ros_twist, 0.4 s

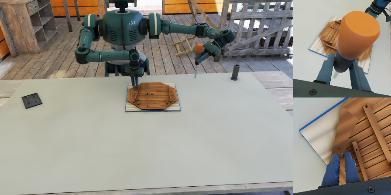R 324 67 45, 0 0 -100, 34 94 0, 12. L 406 442 246, 13 -79 -60, -99 -17 1, 29. Base. Camera 1610 95 793, -83 3 -55, 5 100 -1

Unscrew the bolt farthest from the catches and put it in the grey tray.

right_twist: {linear: {x: 0.000, y: -0.002, z: 0.000}, angular: {x: 0.01, y: 0.00, z: -1.23}}
right_gripper: {position: 0.012}
left_twist: {linear: {x: 0.000, y: 0.000, z: 0.000}, angular: {x: 0.00, y: 0.00, z: 0.00}}
left_gripper: {position: 0.000}
cmd_vel: {linear: {x: 0.000, y: 0.000}, angular: {z: 0.000}}
